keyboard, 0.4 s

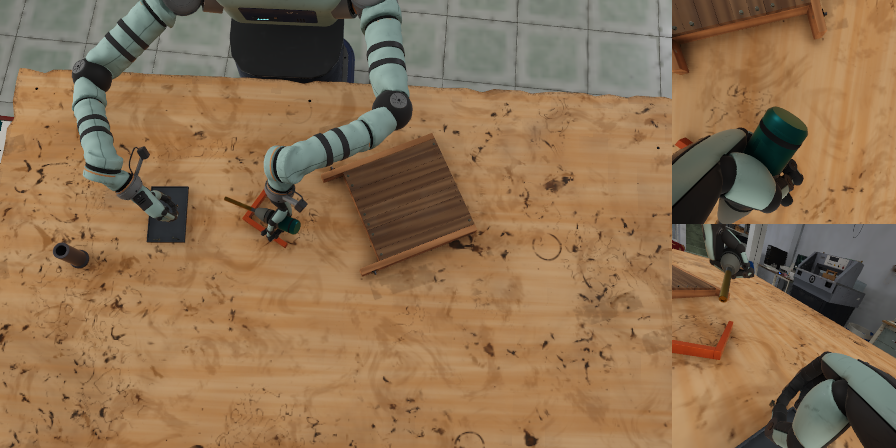R -385 1395 397, 41 90 15, 45 -5 -89, 0, tips 15 32 90, 16 43 91, 6 37 59. L -148 1316 312, -52 41 -75, -32 -91 -27, 0, tips 14 -44 98, 22 -40 102, 4 -31 98. Base. Camera 1466, 1 97 25, 100 -1 0

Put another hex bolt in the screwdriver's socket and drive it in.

R> d15 r8 w8 i3 e16 l5 L> index -1 1 -1
